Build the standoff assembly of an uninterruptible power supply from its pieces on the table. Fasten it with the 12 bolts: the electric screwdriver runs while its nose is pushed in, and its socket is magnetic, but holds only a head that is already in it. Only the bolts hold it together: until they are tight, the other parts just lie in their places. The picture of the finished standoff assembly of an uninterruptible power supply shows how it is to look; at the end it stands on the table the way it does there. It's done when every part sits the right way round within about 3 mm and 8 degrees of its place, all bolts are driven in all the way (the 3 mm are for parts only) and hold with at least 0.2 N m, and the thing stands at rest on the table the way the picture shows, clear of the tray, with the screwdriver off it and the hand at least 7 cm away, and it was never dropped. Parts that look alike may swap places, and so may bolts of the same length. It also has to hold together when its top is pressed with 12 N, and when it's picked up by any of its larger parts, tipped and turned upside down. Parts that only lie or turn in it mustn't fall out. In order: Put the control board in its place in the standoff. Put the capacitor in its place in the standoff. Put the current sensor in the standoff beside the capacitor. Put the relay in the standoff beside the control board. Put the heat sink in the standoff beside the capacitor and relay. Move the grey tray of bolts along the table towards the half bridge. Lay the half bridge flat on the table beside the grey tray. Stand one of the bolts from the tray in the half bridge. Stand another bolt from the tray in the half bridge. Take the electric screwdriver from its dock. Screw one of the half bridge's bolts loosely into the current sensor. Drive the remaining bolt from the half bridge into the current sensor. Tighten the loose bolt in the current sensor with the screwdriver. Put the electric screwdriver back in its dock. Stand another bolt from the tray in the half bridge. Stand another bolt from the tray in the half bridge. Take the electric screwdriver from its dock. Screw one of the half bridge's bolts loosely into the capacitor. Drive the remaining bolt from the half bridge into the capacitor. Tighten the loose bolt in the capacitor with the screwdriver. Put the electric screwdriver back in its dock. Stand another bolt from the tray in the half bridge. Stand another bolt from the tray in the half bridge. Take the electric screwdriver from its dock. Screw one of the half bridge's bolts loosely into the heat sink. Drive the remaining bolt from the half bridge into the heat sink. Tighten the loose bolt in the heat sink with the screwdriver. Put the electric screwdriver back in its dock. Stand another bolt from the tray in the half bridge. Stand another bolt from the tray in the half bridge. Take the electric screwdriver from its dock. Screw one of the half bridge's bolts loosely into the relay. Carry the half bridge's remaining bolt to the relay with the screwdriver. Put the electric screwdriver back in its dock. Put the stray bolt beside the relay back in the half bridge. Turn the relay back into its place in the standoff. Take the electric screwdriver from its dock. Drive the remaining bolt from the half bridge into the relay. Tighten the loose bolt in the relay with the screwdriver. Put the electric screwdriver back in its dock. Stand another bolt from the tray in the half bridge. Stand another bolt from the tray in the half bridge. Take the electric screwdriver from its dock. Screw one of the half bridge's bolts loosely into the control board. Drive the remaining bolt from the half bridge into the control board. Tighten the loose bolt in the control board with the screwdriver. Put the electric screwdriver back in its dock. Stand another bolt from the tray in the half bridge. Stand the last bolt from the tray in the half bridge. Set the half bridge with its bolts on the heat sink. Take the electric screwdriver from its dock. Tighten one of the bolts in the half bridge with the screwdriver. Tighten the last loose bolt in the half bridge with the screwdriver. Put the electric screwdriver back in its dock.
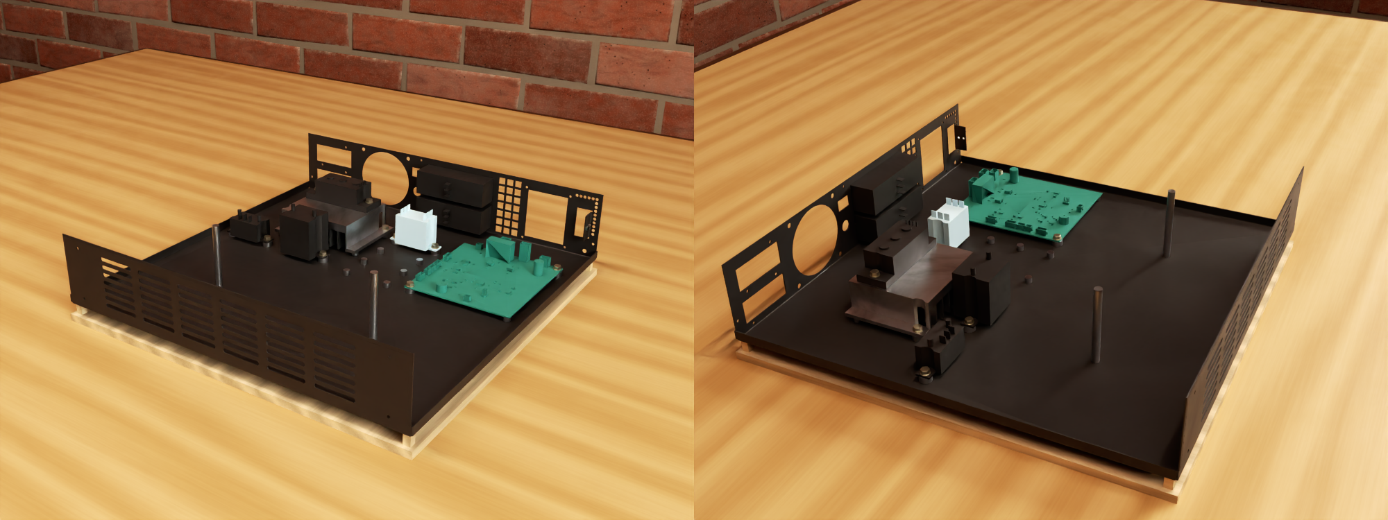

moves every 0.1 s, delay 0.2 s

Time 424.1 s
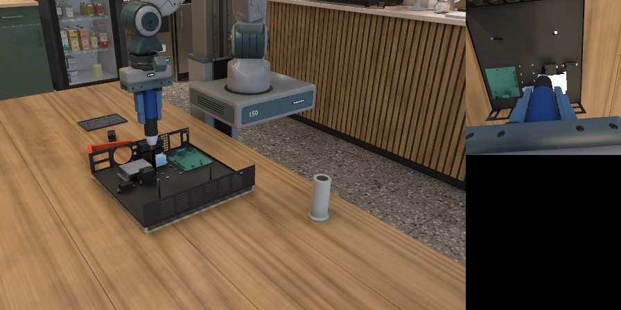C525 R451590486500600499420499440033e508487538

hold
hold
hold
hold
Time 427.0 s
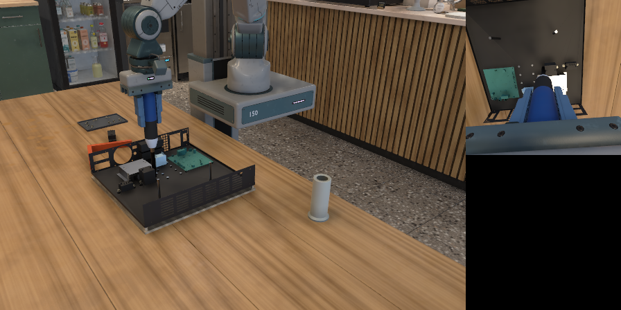C525 R451592486500600499420499440033e507488537

R500504500
hold
hold
hold
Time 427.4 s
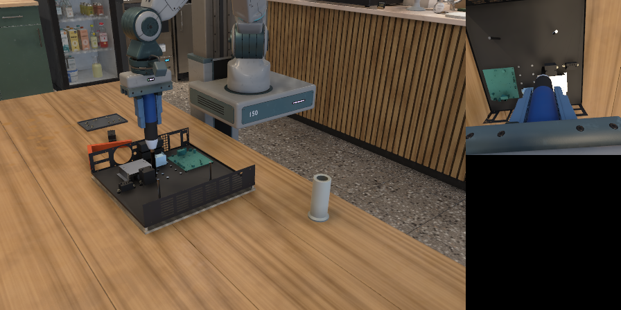C525 R451593486500600499420499440033e507488537

hold
R500504500
hold
hold
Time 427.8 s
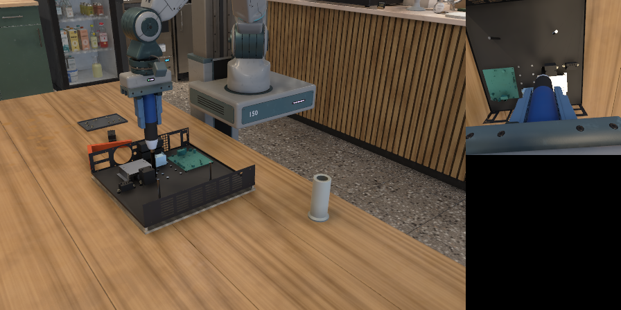C525 R451593486500600499420499441033e507488537

hold
hold
R500504500
hold
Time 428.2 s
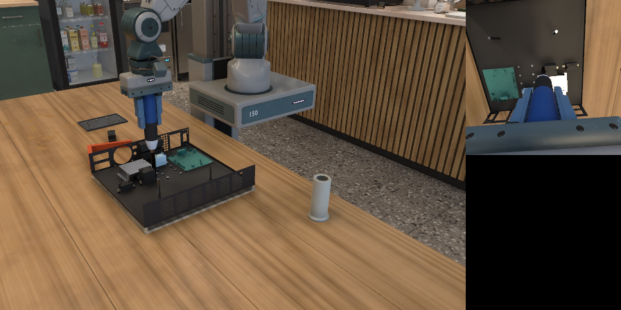C525 R451593486500600499420499440033e507489537

hold
hold
hold
hold
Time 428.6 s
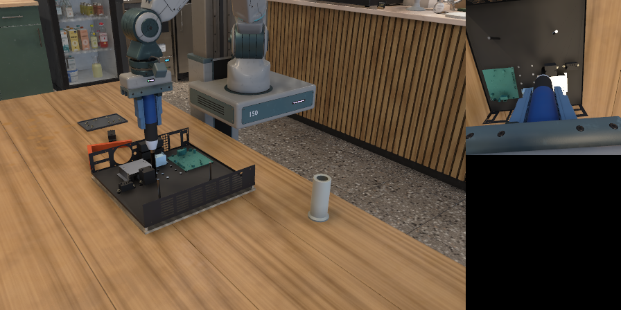C525 R451593486500600499420499440033e507489537

hold
R500504500
hold
hold
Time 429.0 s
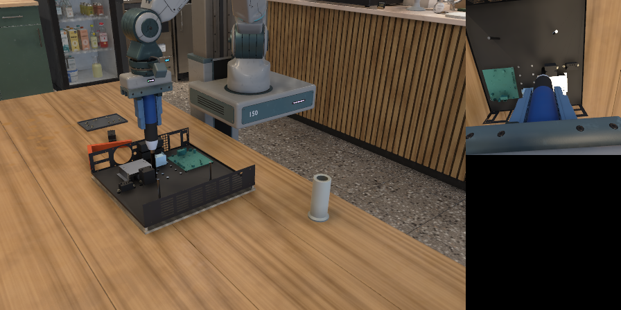C525 R451594486500600499420499440033e507489537

R500504500
hold
hold
hold
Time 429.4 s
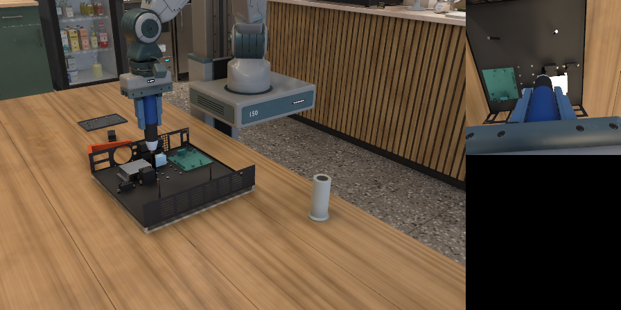C525 R451594486500600499420499440033e507489537

hold
R500504500
hold
hold
